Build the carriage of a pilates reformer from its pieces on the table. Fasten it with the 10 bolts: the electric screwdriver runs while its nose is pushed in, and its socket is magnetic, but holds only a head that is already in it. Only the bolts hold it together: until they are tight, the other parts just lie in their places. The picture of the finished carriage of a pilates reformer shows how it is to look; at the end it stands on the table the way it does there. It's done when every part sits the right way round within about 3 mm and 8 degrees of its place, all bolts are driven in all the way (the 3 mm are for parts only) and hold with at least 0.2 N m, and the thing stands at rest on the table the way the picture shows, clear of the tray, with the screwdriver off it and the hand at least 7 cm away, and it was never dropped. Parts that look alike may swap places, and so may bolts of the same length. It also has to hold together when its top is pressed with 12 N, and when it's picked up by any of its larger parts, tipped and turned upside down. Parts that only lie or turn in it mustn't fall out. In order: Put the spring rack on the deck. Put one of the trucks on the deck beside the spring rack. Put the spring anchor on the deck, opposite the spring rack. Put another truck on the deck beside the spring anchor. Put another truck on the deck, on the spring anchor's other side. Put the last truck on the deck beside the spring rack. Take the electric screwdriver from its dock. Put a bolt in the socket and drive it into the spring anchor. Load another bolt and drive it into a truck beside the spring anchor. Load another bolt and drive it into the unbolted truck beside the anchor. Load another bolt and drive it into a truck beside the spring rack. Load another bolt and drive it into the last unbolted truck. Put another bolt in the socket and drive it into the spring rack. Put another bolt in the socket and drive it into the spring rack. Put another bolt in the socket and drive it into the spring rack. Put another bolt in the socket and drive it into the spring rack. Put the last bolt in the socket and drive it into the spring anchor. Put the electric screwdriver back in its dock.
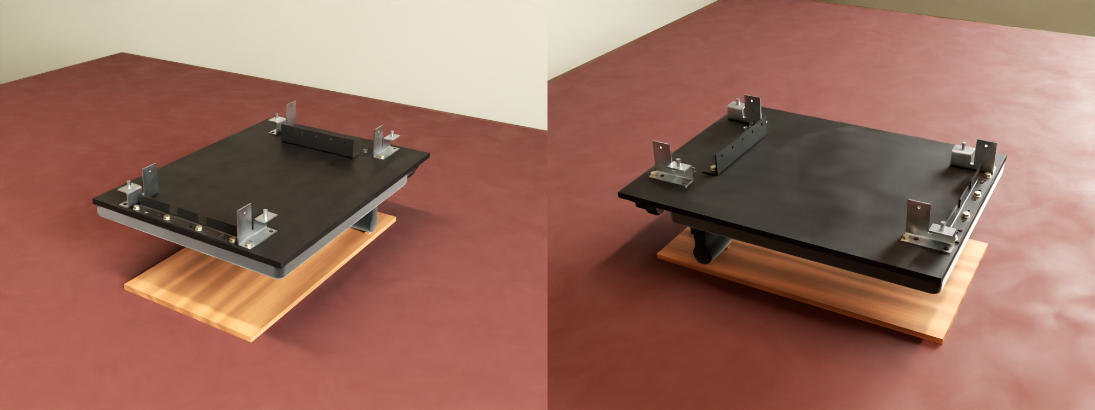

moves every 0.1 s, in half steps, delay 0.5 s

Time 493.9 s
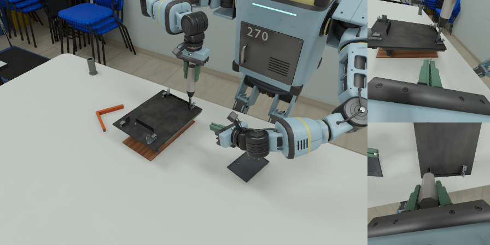C542 R506643471500600500413500549034e464593536 L526669432445538575581500559002e629631406

hold
hold
hold
hold
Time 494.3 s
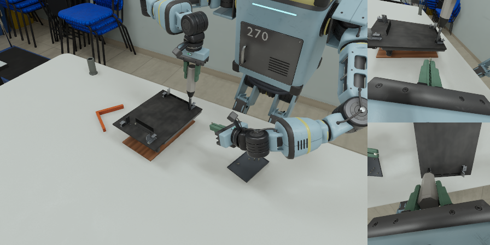C542 R506643471500600500413500549034e464593536 L526669432445538575581500559002e629631406

hold
hold
hold
hold
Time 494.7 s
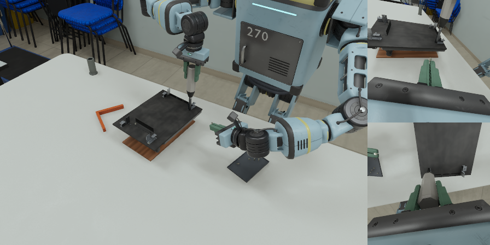C542 R506643471500600500412500548034e464593536 L526669432445538575581500559002e629631406

hold
hold
hold
hold
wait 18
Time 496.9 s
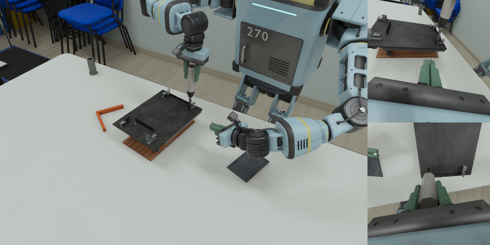C542 R506643471500600500413500549034e464593536 L526669432445538575581500559002e629631406

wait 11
R500506502
R500504502
R500502502
R500500502500498500500
R500500502500496500500
R500498502500494500500
R500498502502494500500
R500496502502496500500
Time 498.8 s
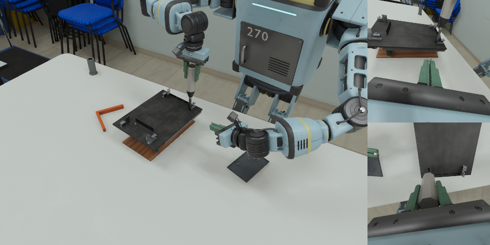C542 R506643471500600499413500549034e464593536 L526669431445538575581500559002e629631406

R500494502502496500500
R499490504 L500500500
R502482502
R502472500
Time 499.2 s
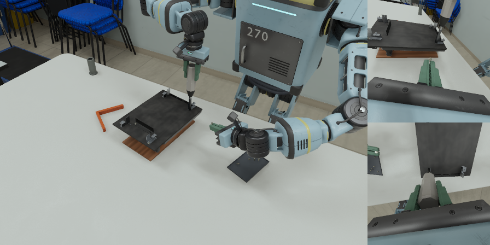C542 R506642471500600499411501546034e464592536 L525669431445538575581500559002e629631406

R502458498e501474496
R503444496500502500500
R506440489500506500500
R509442477500506500500
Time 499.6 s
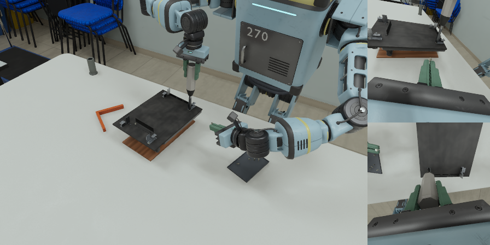C542 R505641472500600500410500544034e464592536 L525669431445538575581500559002e629631406

R520456456500506500500
R529472439
R536486430
R539492427
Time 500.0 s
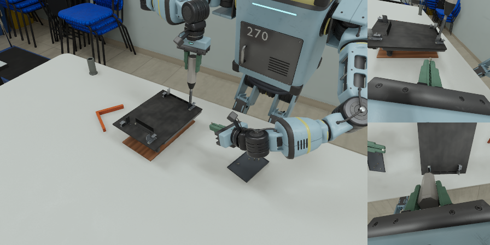C542 R506631471500600500411500545034e464587535 L525669431445538575581500559002e629630406

R541496423498500500500
R544496415
R542498417
R537500425
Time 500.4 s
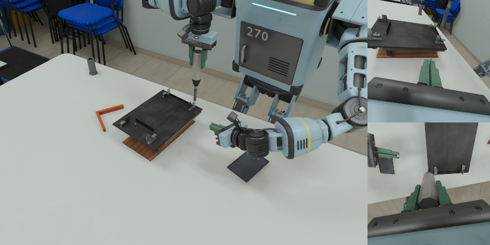C542 R511623461500600500412500548034e467582525 L525669431445538575581500559002e629631406

R526500443
R515498464
R507498483
L500498500
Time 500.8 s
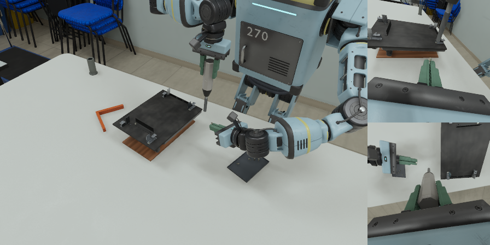C542 R520622443501600500412500548034e477581508 L525669431445538575581500559002e629630406

hold
hold
hold
hold
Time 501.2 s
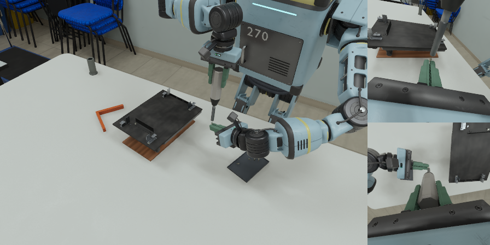C542 R525623432500600500412500548034e485580498 L525669431445538575581500559002e629630406

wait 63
L500498500
L502496498
L502492498
L500492498e501490492
Re500492500 L498494500
L500494500
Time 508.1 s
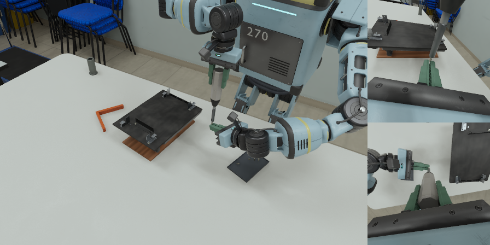C542 R525623432500600500412501548033e486580497 L525669431445538575581500559002e629630406

hold
L500498498
hold
L500498500
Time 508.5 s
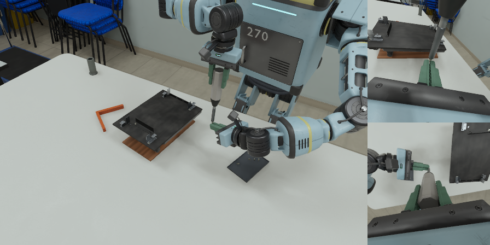C542 R525623432500600500412501548033e486580497 L526667431445538575581500559002e629629405

hold
L502496502
L500496502
L498496500500500500500
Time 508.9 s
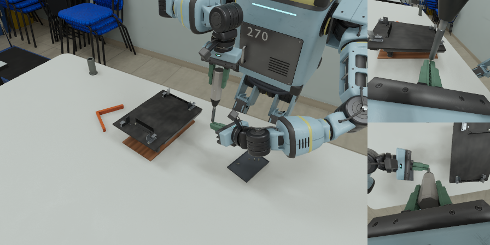C542 R525623432500600500412501548033e486579497 L526667431445538575581500559002e629629405

L500496500
hold
hold
L500496500
hold
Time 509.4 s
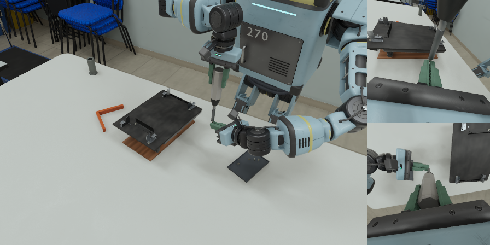C542 R525622432500600500412501548033e486579497 L526666431445538575581500559002e630628405

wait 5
L502498500
hold
hold
hold
L502498502
hold
hold
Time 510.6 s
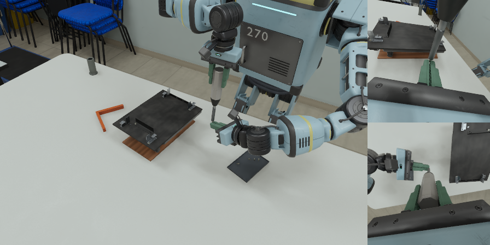C542 R525622432501600500412501548033e486579497 L526666431446539574581500559002e630628404

hold
hold
hold
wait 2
L500502500500500500515
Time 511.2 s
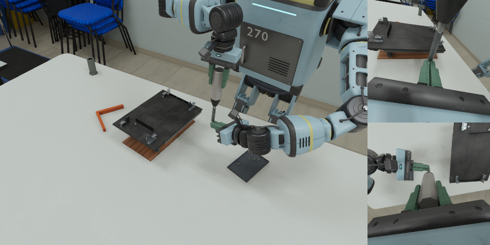C542 R525623432501600500412501548033e486579497 L526666431445538575581500559002e630628404

L500502500500500500508
hold
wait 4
L502500500
R500496500 L502504500
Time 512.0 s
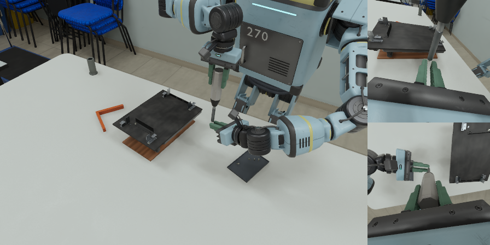C542 R525623432500600500412501548033e486579497 L526666431445538575581500559009e630628405

L502508498
R498498500500502500500 L505510495
L508510487
L513508482
L517502478
L517500480
L512498486
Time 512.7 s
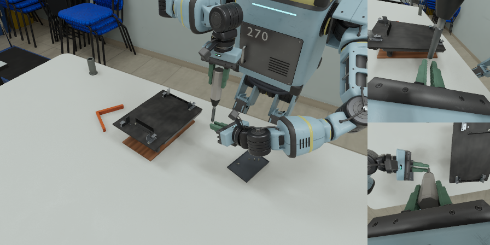C542 R525623432500600500412501548033e486579497 L526667431445538575581500559009e630629405

L507498493
L503498496
hold
hold
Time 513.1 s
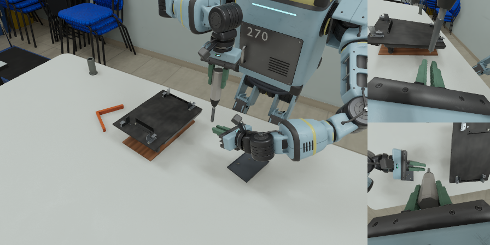C542 R525623432500600500413501549033e486579497 L529669427445538575581500559009e632629405

hold
hold
hold
hold
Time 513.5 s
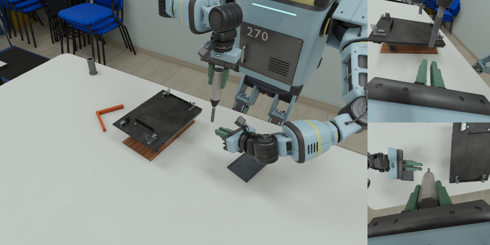C542 R525623432500600500413501549033e486579497 L531668425445538575581500559009e633629404

hold
hold
hold
hold
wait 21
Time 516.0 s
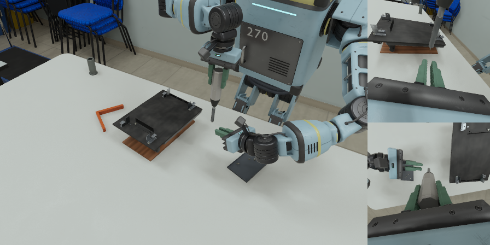C542 R525623432500600500413501549033e486579497 L531668425445538575581500559009e633629404

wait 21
R497498504 L502502500496502501500
R492498513 L506506501487504506500
R484496526 L510510501476508515500
R471496544 L518514505462516523500
R463496559 L524516503449522529500
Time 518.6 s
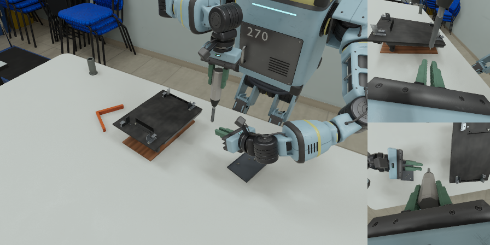C542 R525623432500600500413501549033e486579497 L531668425445538575581500559009e633629404

R458498565 L530522502434532535500
R456498566 L534526503426540540500
R453498574 L536526503422546539500e536478489
R450498580 L536526505420552535500
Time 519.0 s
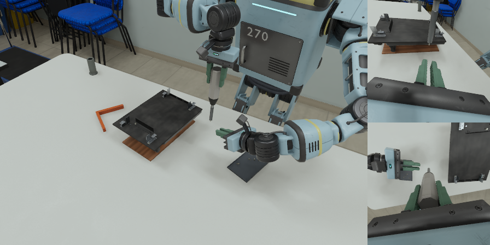C542 R523623434500600499413501549033e483580500 L532670425446542572582510556009e635628404

R448498581 L535526507421558529500
R448498583 L537528507426558524500
R446498583 L534524503435556519500
R446498581 L532522503437558513500
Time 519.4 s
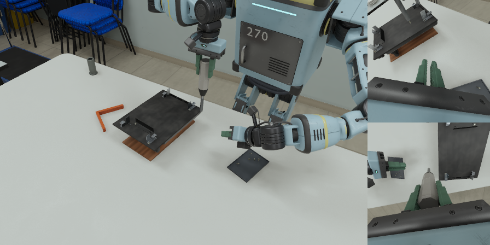C542 R514623448500600499413501549033e473581513 L538674426448560560583552520009e642626402

R451498574 L536524501434564509500
R454498570 L540526502433568504500
R451498574e497498591 L538528501439566501500e493484491
R451500576 L536530503450558497500
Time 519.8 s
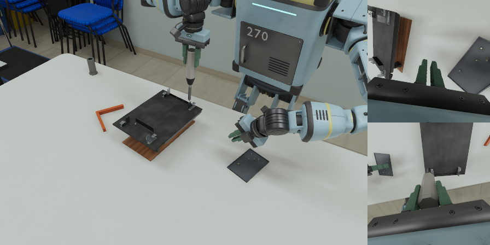C542 R503623466500600499413501549034e465582532 L546680427452578540562562452009e648621400

R456506570 L538534505464542497500
R465514558 L533536507478524497500
R480526538 L529538506490510497500
R491536521 L520530505
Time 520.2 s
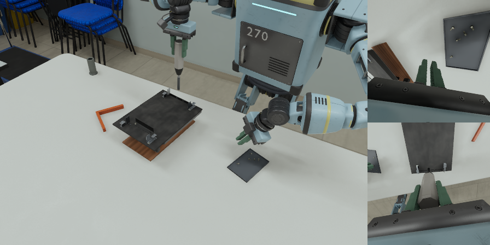C542 R492623483501600499413501549033e461584552 L553685428460590519522529407009e649618399

R497538510 L516522504500500500500
R499534504 L512514504
R500530500 L506508503
R500526498
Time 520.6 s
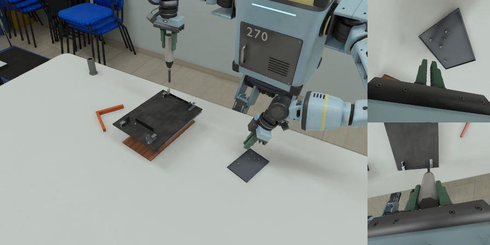C542 R482625499501600499413501549033e463585572 L561692429465594504490501401009e649618399

R500518498
R500510500
hold
hold
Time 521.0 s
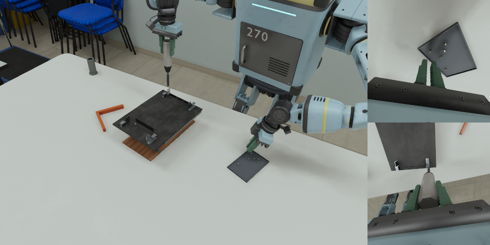C542 R481633501501600499413501549033e464588576 L565697430465594504488500401009e651620400

R500498500
hold
hold
hold
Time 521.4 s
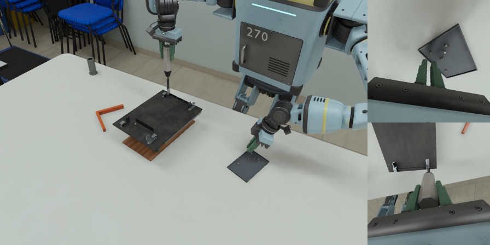C542 R481638501501600500413501549033e464590576 L565698430466594504488500401009e651620400

hold
hold
hold
hold
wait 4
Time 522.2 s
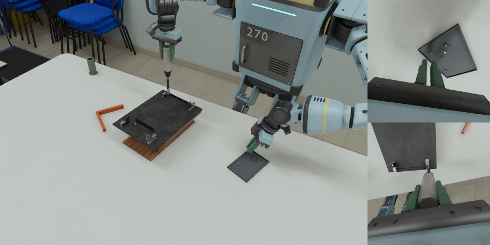C542 R481638501501600500413501549033e464590576 L565698431465594504488500401009e651620400

hold
hold
hold
hold
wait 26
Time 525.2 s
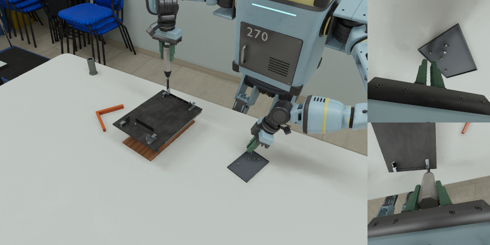C542 R481638501501600500413501549033e464590576 L565698430465594504488500401009e651620400

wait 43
R502500498 L502504500500498500500
R502502498 L502508498
R502504498 L502512498500498500500
R502502498500498500500 L500516498500496500500
L500520500
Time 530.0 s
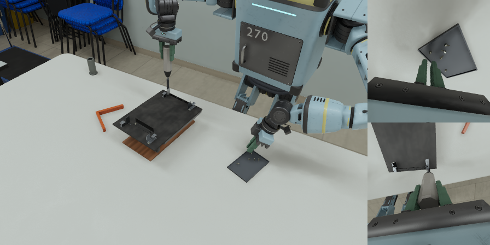C542 R481638501501600500413501549033e464590576 L565698430465594504488500401009e651620400

R500498500 L500518500500498500500
L500514500
L500510500
L500506500
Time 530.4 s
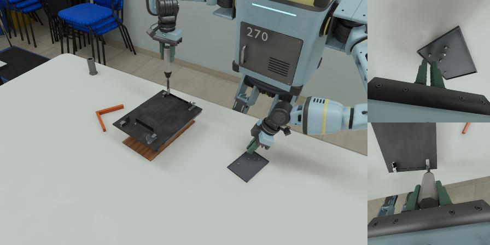C542 R481639501501600500413501549033e464590576 L565700430465594503490500400009e651621400

hold
L500504500500500500491
hold
hold
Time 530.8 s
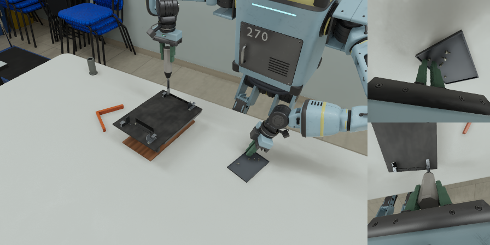C542 R481640501501600500412501548033e464590576 L565703430465594503492500400009e651623401

hold
hold
hold
hold
hold
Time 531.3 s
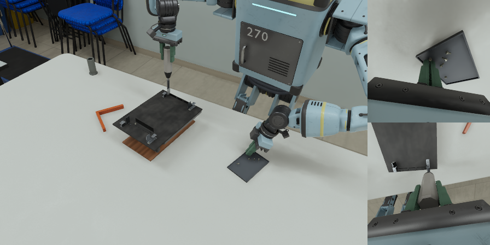C542 R481640501501600500412501548033e464590576 L565703430465594503491500400002e651623401

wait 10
R500500500 L500500500
R500502500 L500494500
L500480500
R502498500 L500468500
R502498500 L500460500
L502460500
L502470500
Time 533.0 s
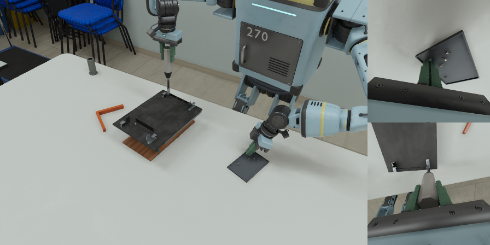C542 R481640501501600500412501548033e464590576 L565703430465594503491500400002e651623401

L500482500
R500498498
R500500498
L500500500
